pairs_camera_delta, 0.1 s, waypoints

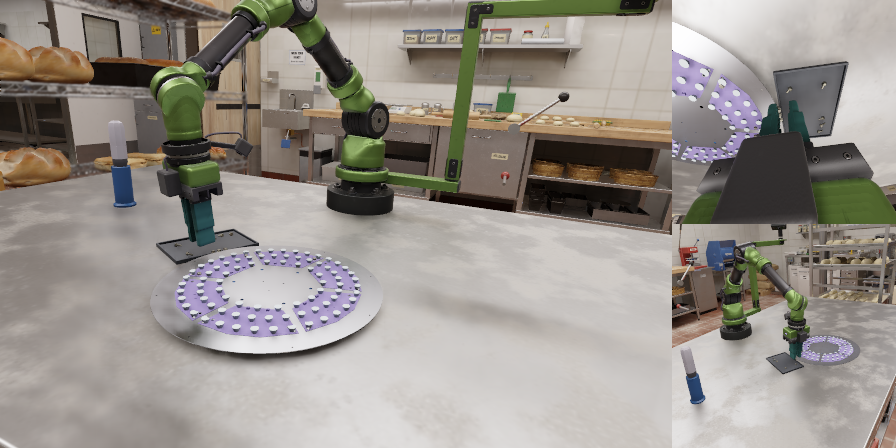R -219 18 647, 3 93 38, -70 -25 67, 16. Camera 263, 5 -95 -30

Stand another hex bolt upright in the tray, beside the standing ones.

position x=-30 y=-10 z=+18 rotation rx=+11.6 ry=+12.5 rz=-11.0
